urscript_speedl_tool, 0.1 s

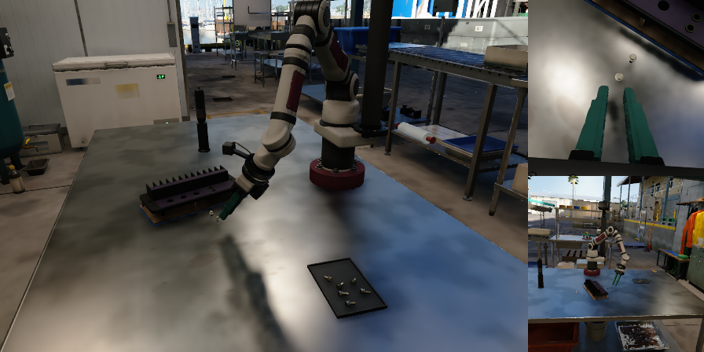R -99 436 791, -51 82 26, 45 -1 89, 18. Camera 480, -1 40 92, 100 2 0

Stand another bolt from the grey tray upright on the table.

speedl(in_tool([-0.137, -0.048, -0.102, 0.03, -0.54, -0.24]), a=5)
rq_move(197)
